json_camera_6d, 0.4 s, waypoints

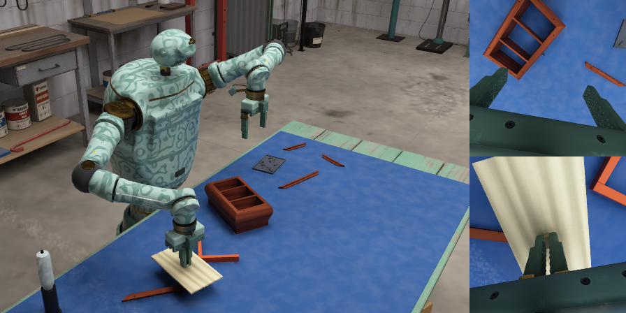R -148 318 1610, -2 89 45, 77 -28 58, 7. L 69 -96 1898, -2 89 46, 56 -37 74, 110. Base. Camera 1087, 2 -89 -45
{"right": {"position": [-0.148, 0.318, 1.610], "rotation": [-0.640, -0.359, 0.680, 0.768, -0.278, 0.577], "gripper": 0.007}, "left": {"position": [0.069, -0.096, 1.898], "rotation": [-0.831, -0.268, 0.487, 0.556, -0.371, 0.744], "gripper": 0.110}, "base": [0.000, 0.000, 0.000]}

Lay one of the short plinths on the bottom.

{"right": {"position": [-0.148, 0.319, 1.609], "rotation": [-0.640, -0.358, 0.680, 0.768, -0.279, 0.576], "gripper": 0.000}, "left": {"position": [0.068, -0.096, 1.897], "rotation": [-0.831, -0.268, 0.487, 0.556, -0.372, 0.744], "gripper": 0.110}, "base": [-0.005, 0.058, 0.000]}
